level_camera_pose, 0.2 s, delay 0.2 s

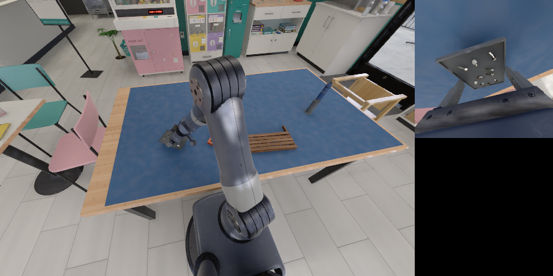R -193 628 469, -54 81 23, -39 0 -92, 96. Base. Camera 687, 0 80 60, 100 0 0
R452657367446581523461500408096 B500500500

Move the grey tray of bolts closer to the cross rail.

R471657354446581523461500408086
